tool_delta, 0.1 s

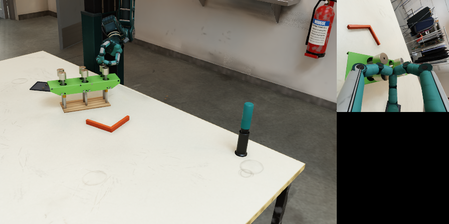R -269 618 1641, -33 41 -85, -88 -46 12, 4, tips 0 -10 135, 9 5 135, -8 5 135. Base. Camera 1572, 2 46 89, 100 -5 0

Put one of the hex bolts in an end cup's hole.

R498498501500500500496t500505496i490494492m509497494 B500500500
